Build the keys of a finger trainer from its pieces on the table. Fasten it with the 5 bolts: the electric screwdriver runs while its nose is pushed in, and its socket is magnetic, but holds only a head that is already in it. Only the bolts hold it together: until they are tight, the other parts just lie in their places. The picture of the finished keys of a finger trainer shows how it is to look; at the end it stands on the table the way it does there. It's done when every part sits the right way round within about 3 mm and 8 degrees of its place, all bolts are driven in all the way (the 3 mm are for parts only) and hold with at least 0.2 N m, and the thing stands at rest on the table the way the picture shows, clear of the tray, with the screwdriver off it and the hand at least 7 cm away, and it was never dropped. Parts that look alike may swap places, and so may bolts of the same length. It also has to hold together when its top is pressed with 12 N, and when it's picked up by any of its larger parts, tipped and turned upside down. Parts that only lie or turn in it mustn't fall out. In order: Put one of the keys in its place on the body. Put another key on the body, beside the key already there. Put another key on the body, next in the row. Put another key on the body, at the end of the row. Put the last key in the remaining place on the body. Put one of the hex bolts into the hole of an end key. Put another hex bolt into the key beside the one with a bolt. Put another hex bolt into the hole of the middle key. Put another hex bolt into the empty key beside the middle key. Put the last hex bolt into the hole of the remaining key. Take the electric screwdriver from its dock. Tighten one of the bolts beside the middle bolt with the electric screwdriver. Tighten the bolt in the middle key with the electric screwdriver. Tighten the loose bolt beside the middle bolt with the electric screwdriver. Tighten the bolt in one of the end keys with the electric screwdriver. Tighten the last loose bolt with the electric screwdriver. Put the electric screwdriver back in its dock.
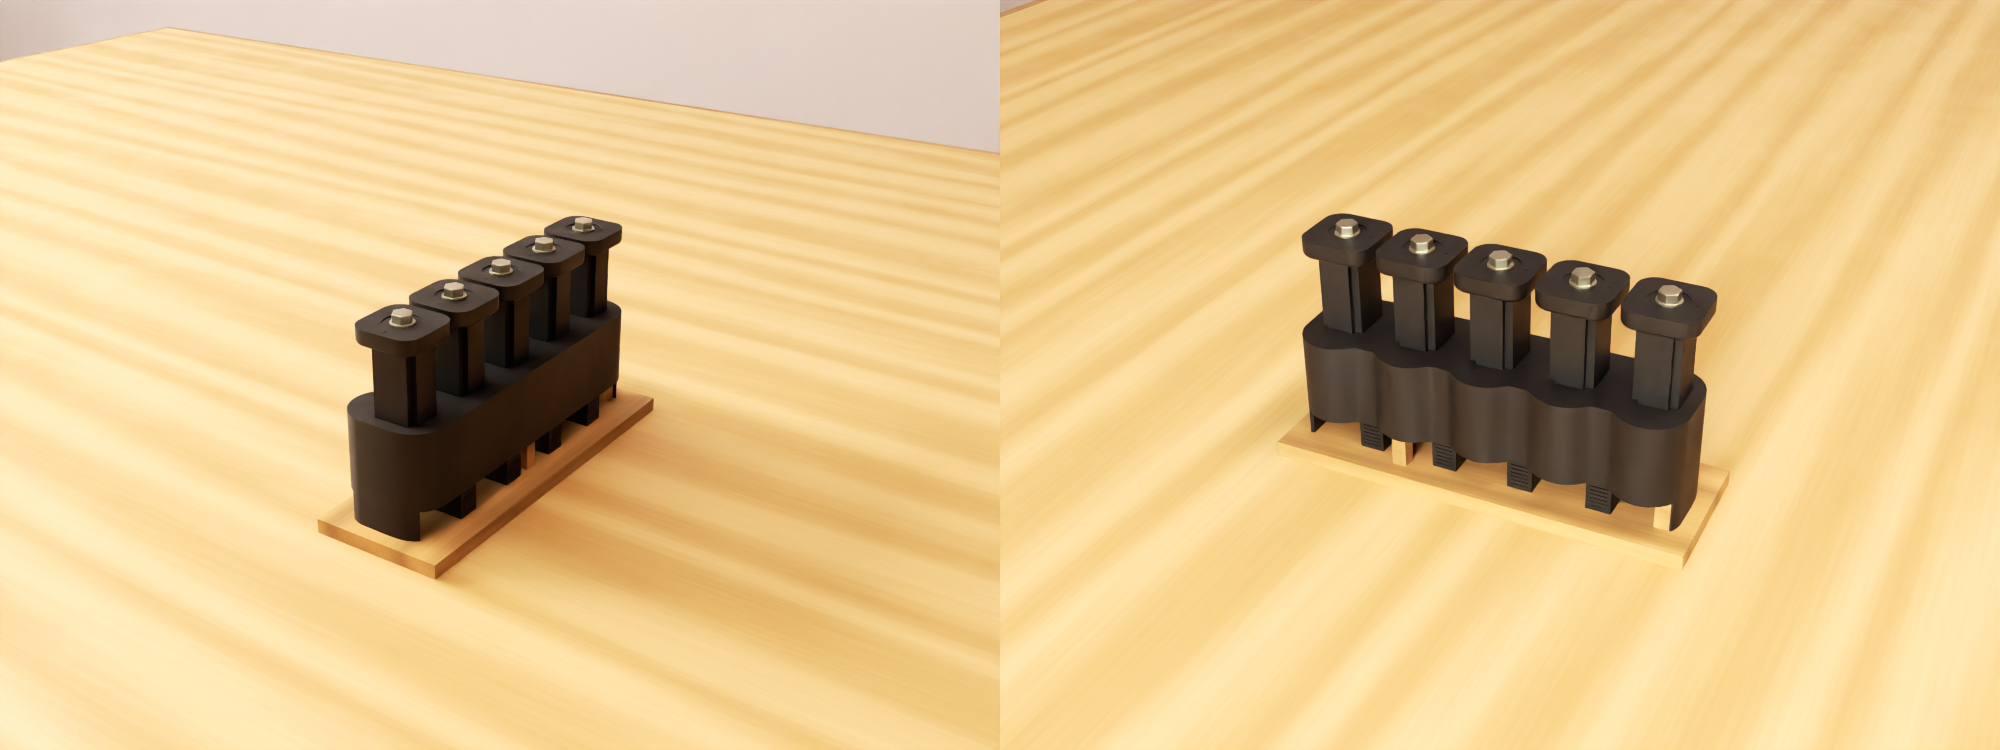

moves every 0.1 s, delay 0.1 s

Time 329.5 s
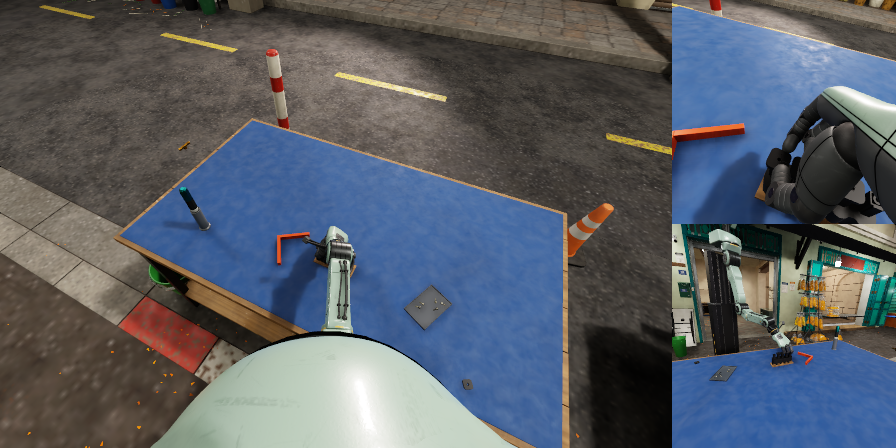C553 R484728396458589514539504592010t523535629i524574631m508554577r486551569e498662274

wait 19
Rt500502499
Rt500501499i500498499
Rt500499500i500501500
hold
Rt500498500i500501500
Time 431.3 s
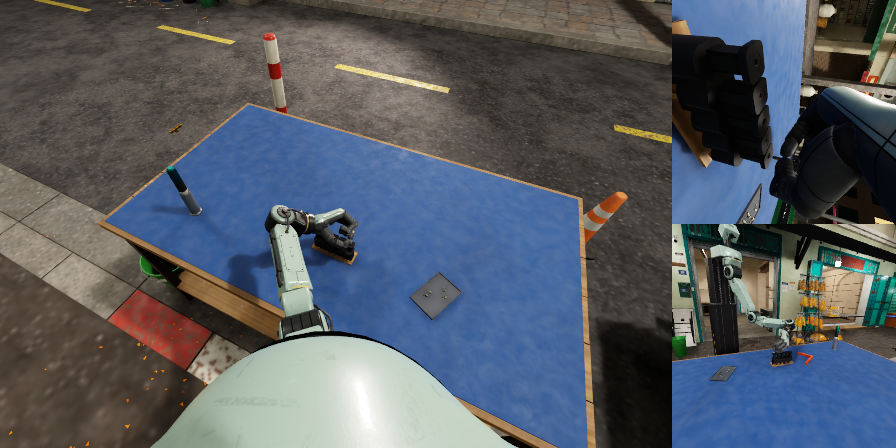C553 R511697382573558464545500589000t522545629i525567630m508552587r487549578e482653293

hold
hold
hold
R500501500
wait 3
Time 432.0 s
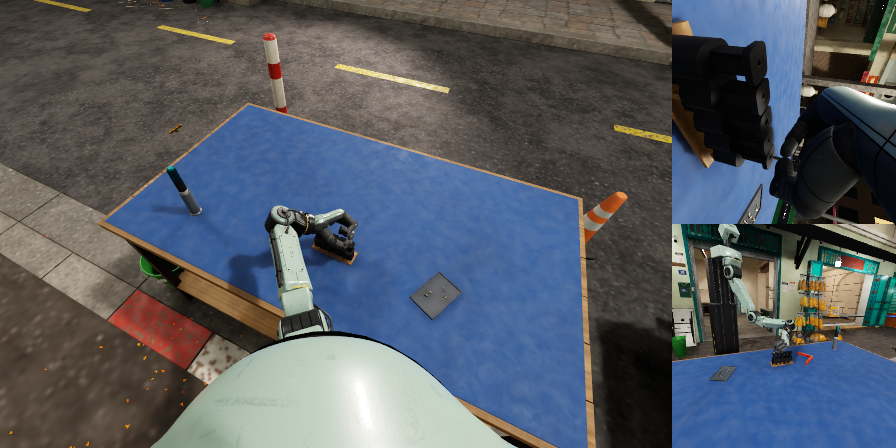C553 R511698382573558464545500589000t522545629i525567630m508552587r487549578e482653293

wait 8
R500501500
R500503500
R500503500e500504500
hold
hold
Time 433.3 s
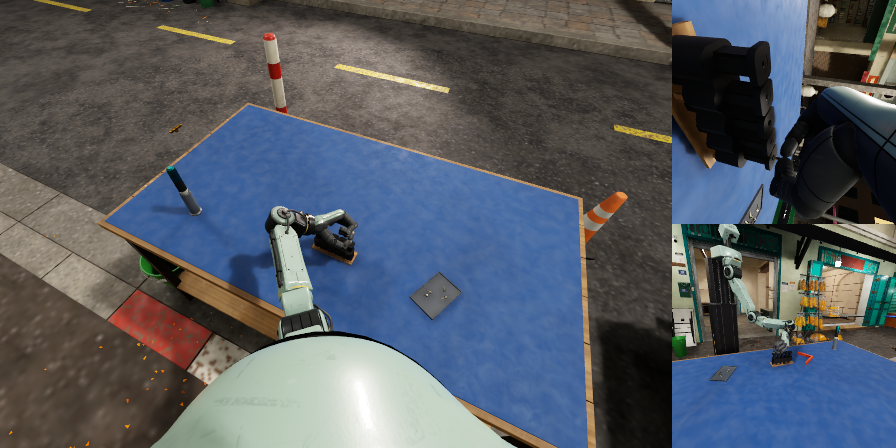C553 R511698382573558464545500589000t522545629i525568630m508552587r487549578e482653293

hold
hold
hold
hold
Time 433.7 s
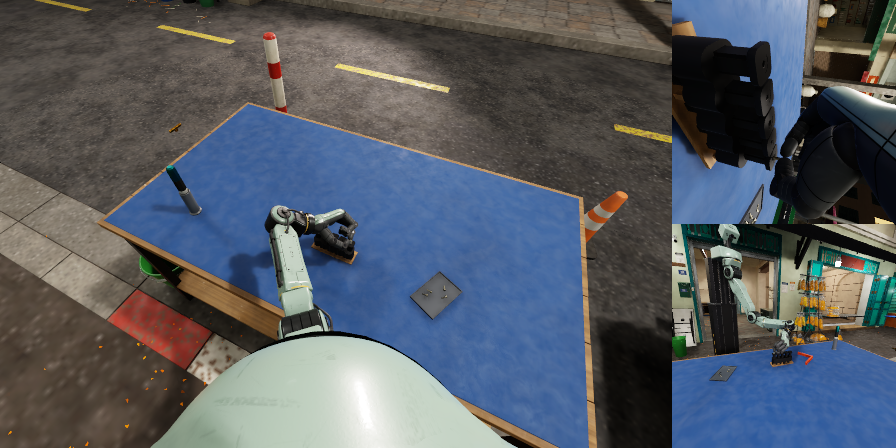C553 R511698382573558464545500589000t522545629i525568630m508552587r487549578e482653293

hold
hold
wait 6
R500501500
hold
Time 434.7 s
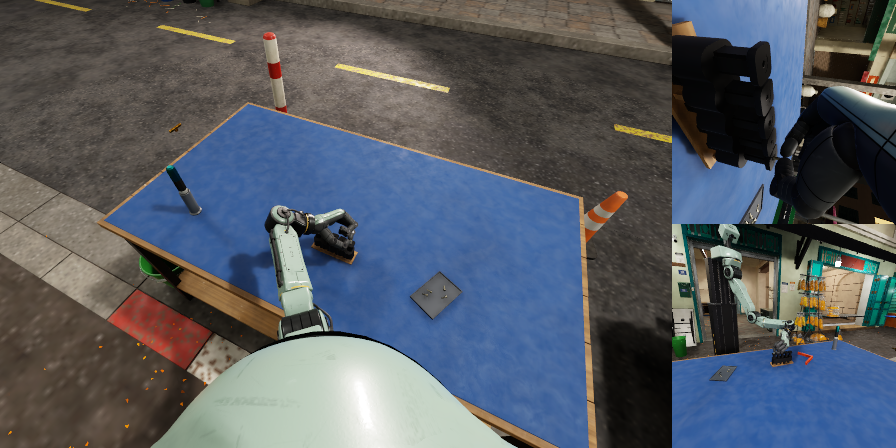C553 R511698382573558464545500589000t522545629i525568630m508552587r487549578e482653293

hold
hold
hold
hold
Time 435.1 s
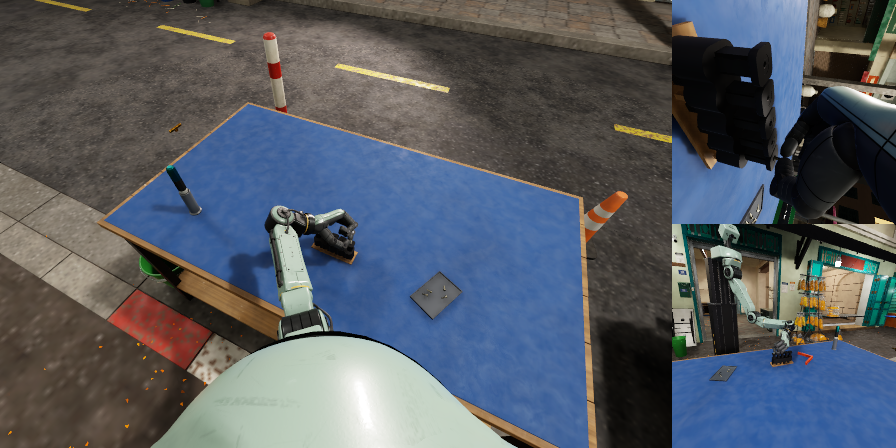C553 R511698382573558464545500589000t522545629i525568630m508552587r487549578e482653293

hold
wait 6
R501501500i500499500
Ri500499500
R500501500t500499500i500500499
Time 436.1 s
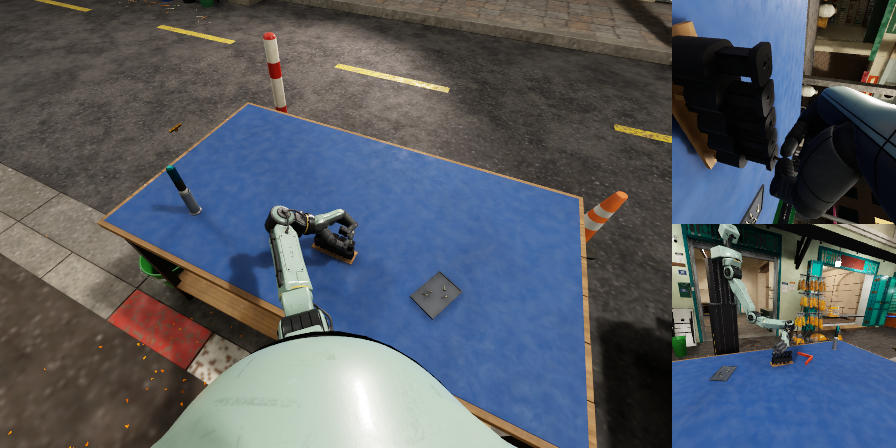C553 R511698382573558464545500589000t522545629i525568631m508552587r487549578e482653293

Rt500496500i500504500m500500501r500500501
Rt500493500i499507500m500500502
Rr500500502
hold
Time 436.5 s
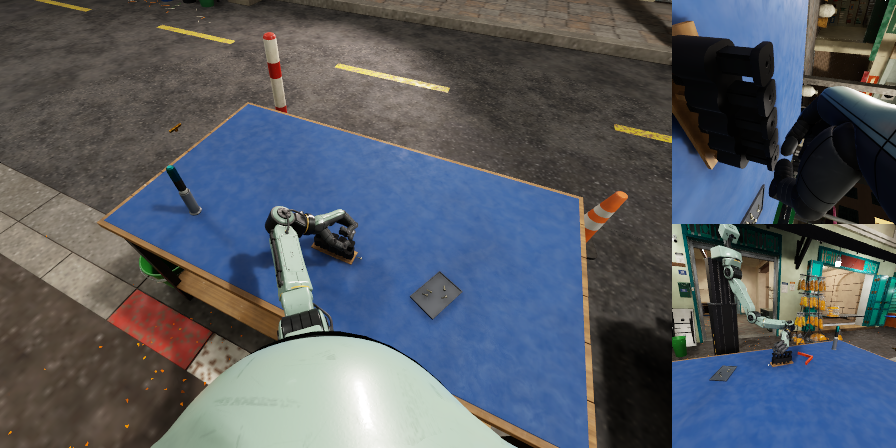C553 R511698382573558464545500589002t522541629i524572630m508552588r487549578e482653293

Rm500500501
hold
hold
hold
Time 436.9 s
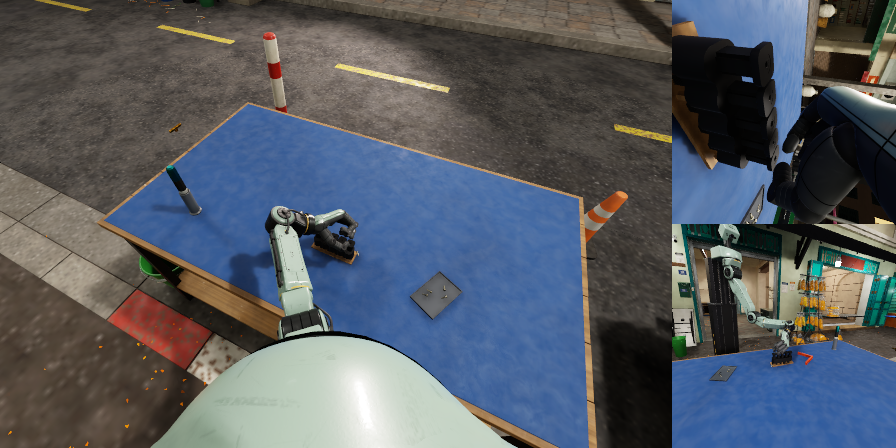C553 R511698382573558464545500589006t522538629i524574630m508552589r487549580e482653293

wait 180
R500498499
R500495499
R500493499
R500491499
R500490500
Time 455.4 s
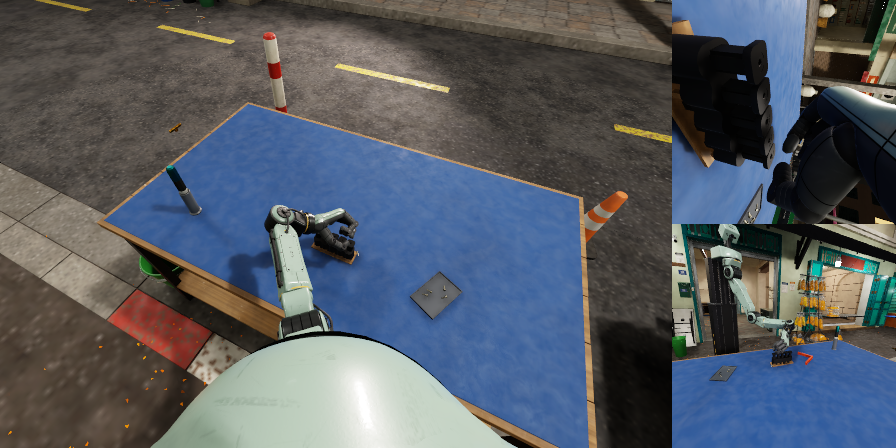C553 R511696382573558464545500589005t522538629i524574630m508552589r487549580e483653292

R500487501
R500482501
R501475500500500502500
R503465499499500506500
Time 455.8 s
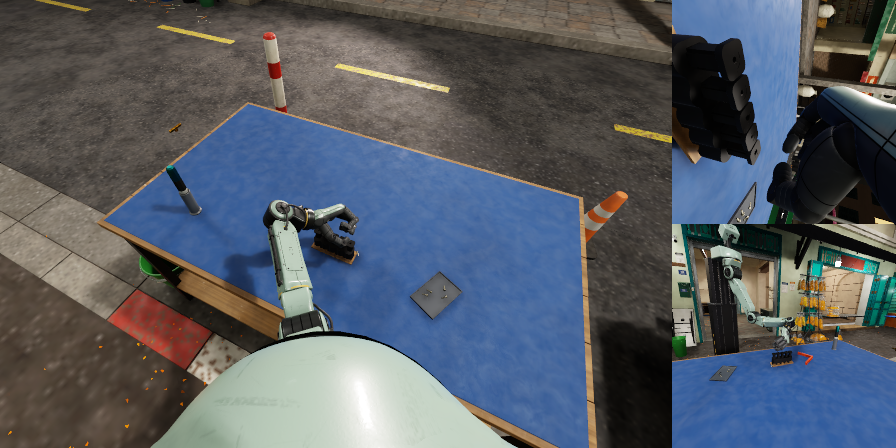C553 R511689382573558464544500590005t522538629i524574630m508552589r487549580e483653292

R505458499499499511500
R507457499500499518500
R510462499502499523500
R511472499504500526500
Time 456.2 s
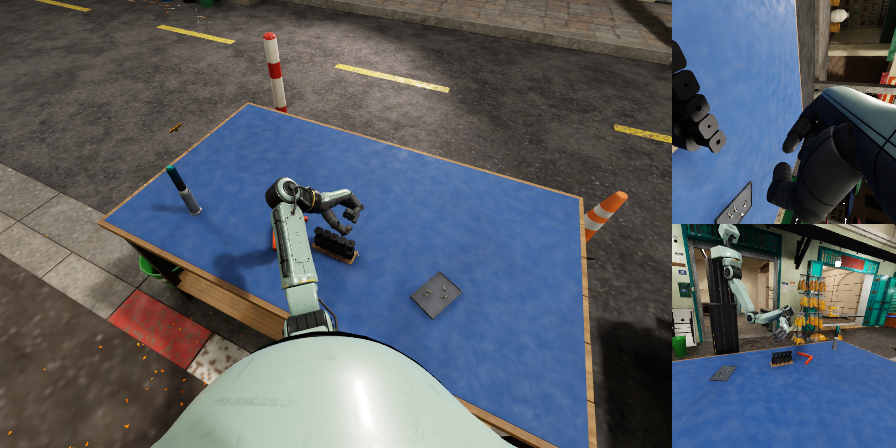C553 R512674382562570465542508590005t522538629i524574630m508552590r487549580e486653293

R511484498506500527500
R512496497509501527500
R512505497511503527500
R512515496513504526500
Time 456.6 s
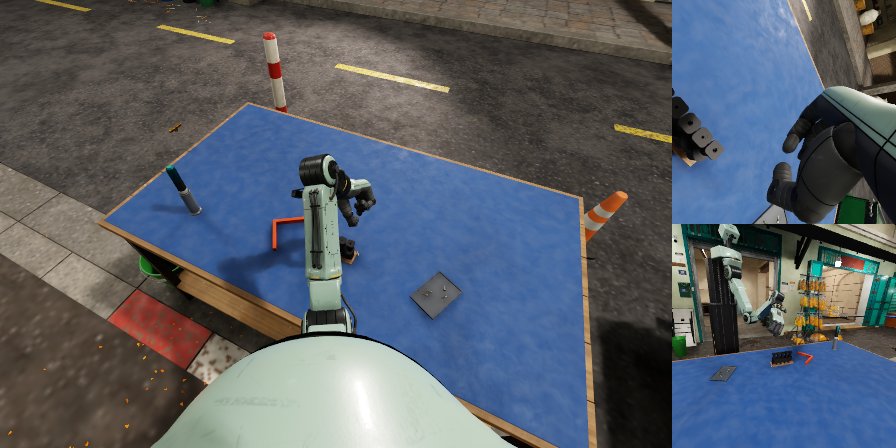C553 R516667381530592473536515592005t522538629i524574630m508552590r487549580e495653294

R511524496515504525500
R511537495516505523500
R510547494516507521500
R508553494514507517500
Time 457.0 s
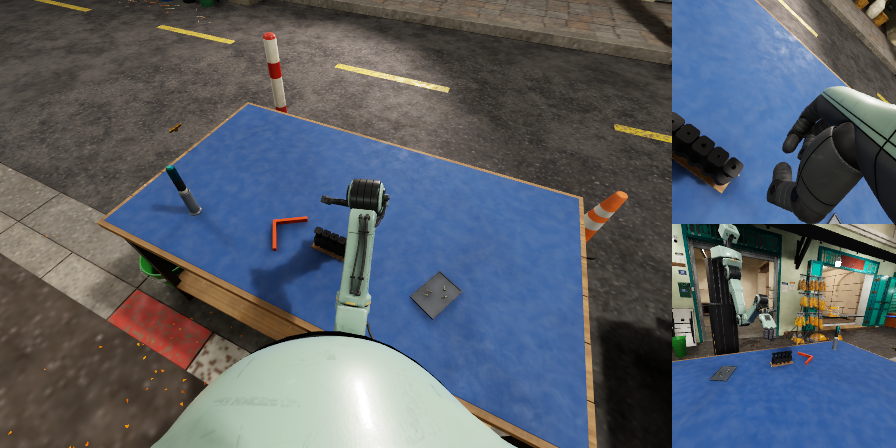C553 R519680381488599496537508592005t522538629i524574630m508552590r487549580e504662275

R506554496511506513500
R504554498509504509500
R503553498506503505500
R501546498504503503500
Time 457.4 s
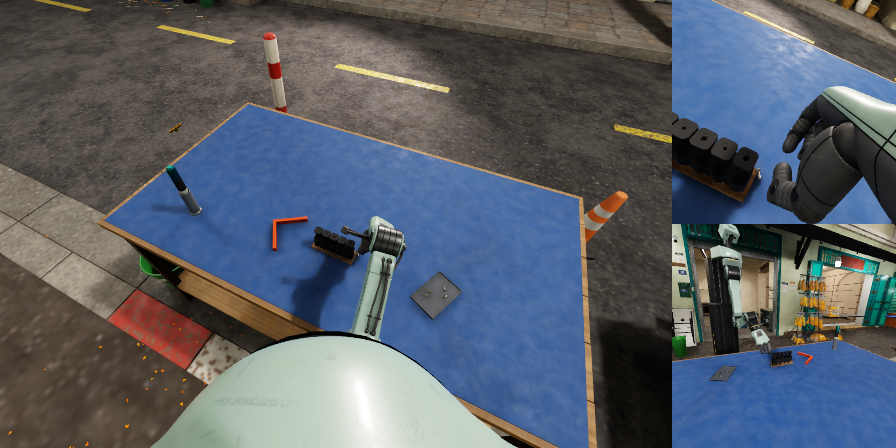C553 R521699380472595511542502591005t522538629i524574630m508552590r487549580e504665264

R500536499
R500527500
R500519500
R499509500
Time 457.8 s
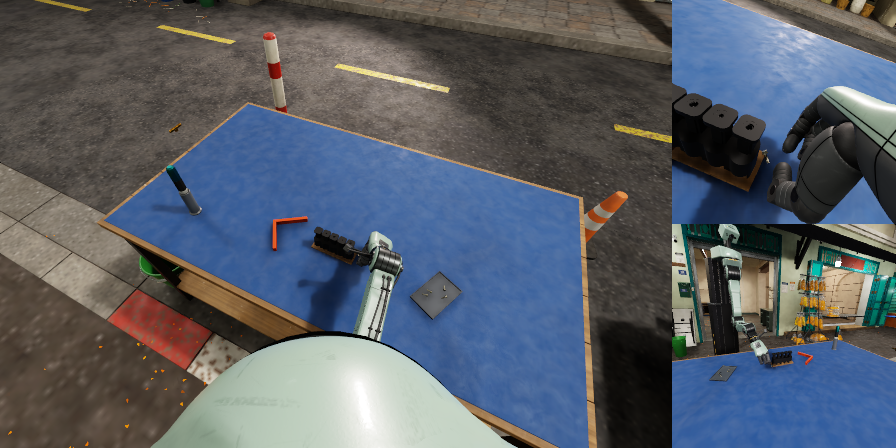C553 R521716380469594515544500590005t522538629i524574630m508552590r487549580e503665260

R499503500501500500500
hold
hold
hold
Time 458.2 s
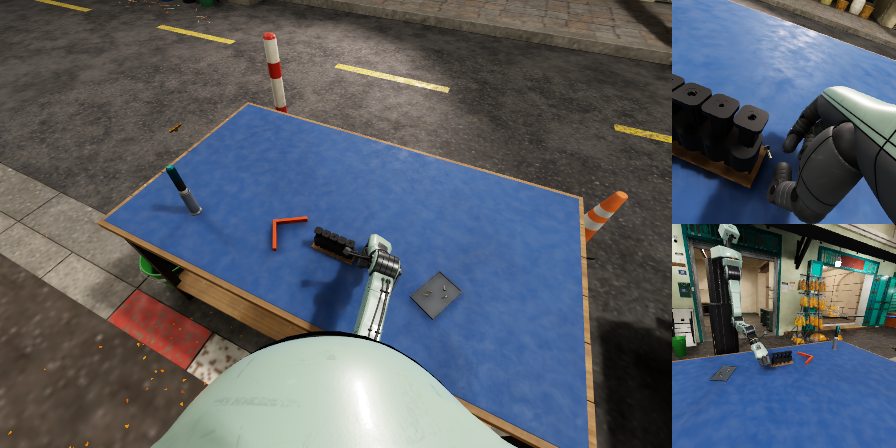C553 R521718380469594516544500590005t522538629i524574630m508552590r487549580e503666260

hold
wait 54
R499501502499500499500t500501500i500499500
R497505507498500497500
R495508509498500496500
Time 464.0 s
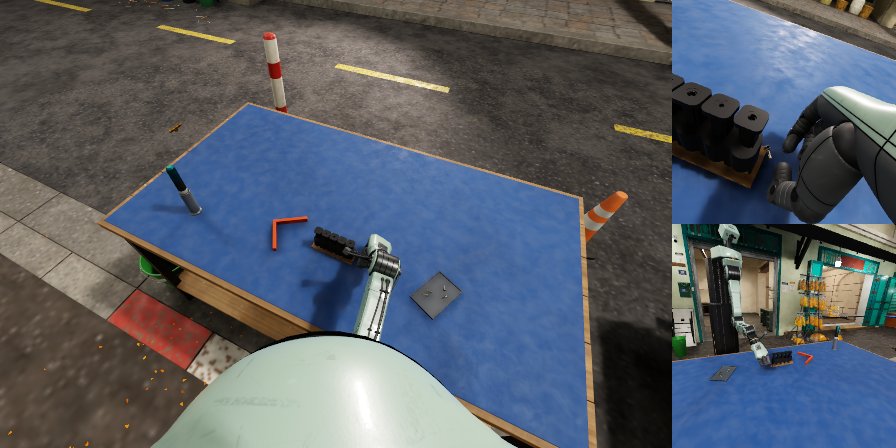C553 R521718380470594515545500590005t522538629i524574630m508552590r487549580e503665261

R495508508498500496500
R497505506499500497500
R499503503
R500503500
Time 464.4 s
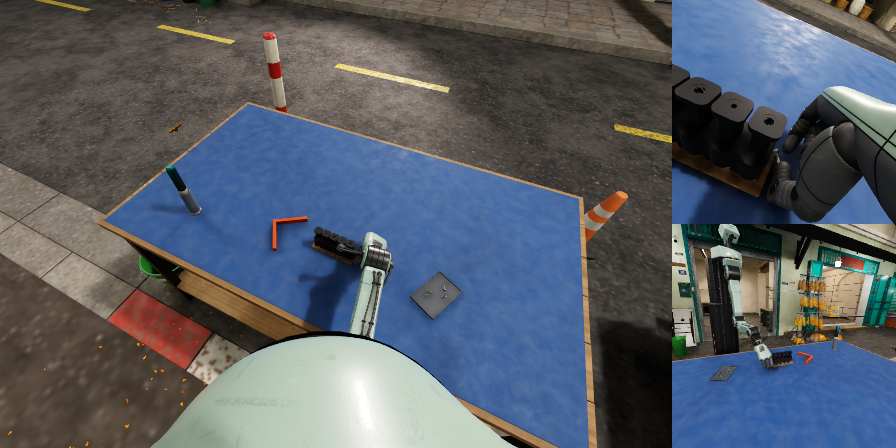C553 R519721384475596513544500590004t522539629i524573630m508552590r487549580e503665264

R500502499
R500501500
hold
R500500500
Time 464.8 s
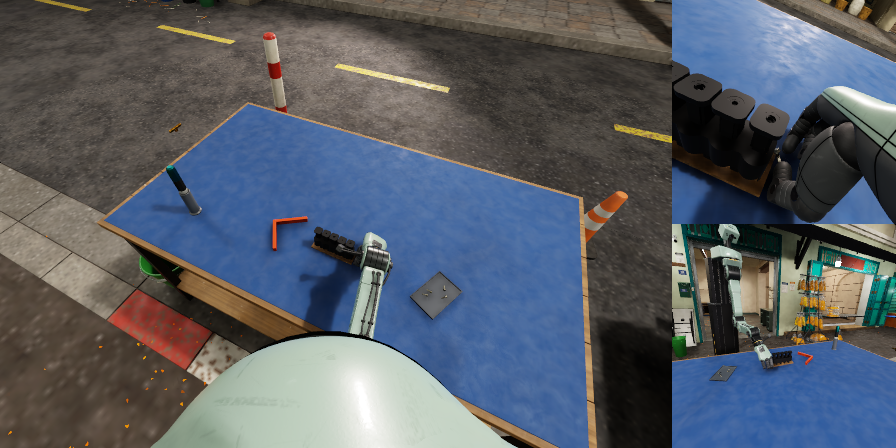C553 R519722384475596513545500590004t522539629i524573630m508552590r487549580e503665264

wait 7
R500501500
R499501500
hold
R500500500
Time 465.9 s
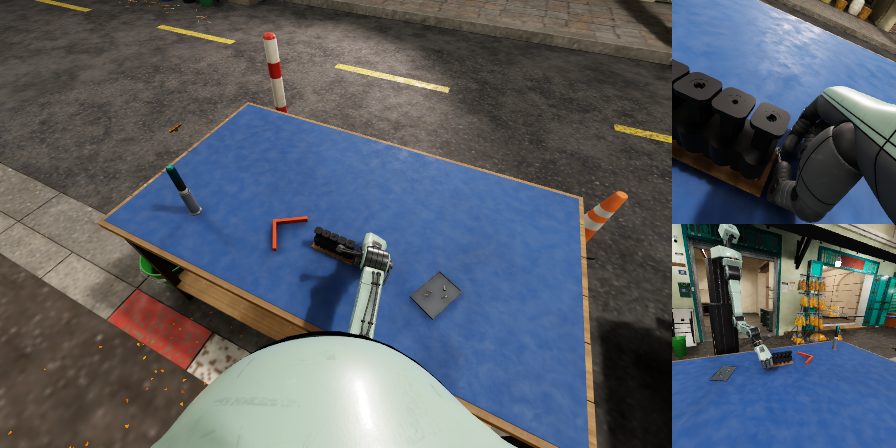C553 R519722384475596513545500590004t522539629i524573630m508552590r487549580e503665264

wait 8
Rt500501500i500498500
Rt500504500i501495500
hold
Rt500504500i501495500
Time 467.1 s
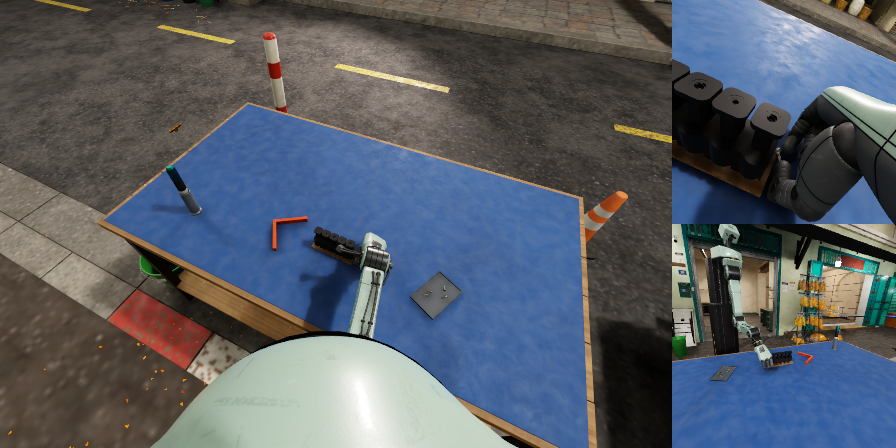C553 R519722384475596513545500590001t522541629i524570631m508552590r487549580e503665264

Rt500503500i500495500
Rt500503500i500495500
Rt500503500i500496500
Rt500504500
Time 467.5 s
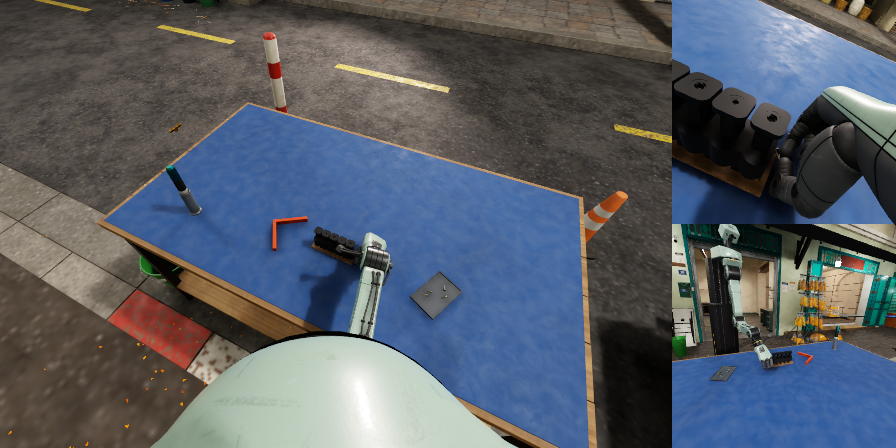C553 R519722384475596513545500590000t522545629i525564631m508552590r487549580e503665264

Rt500504500
Rt500501500
Rt500501498i500497498m500500499r500500499
Rt500503497i501495497m500500496r500500496
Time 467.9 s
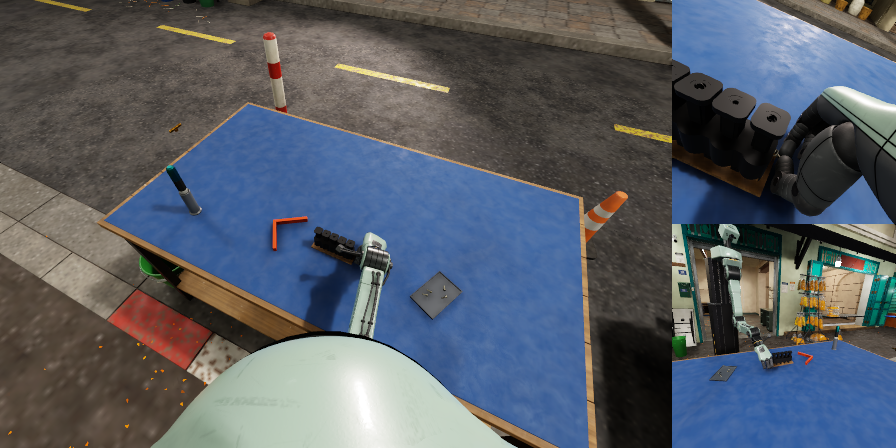C553 R519722384475596513545500590000t522547629i525564631m508552589r487549580e503665264

Rt501504497i501495497
Rt501504498i501495498m500500496r500500496
Rm500500496r500500497
Rm500500496r500500497
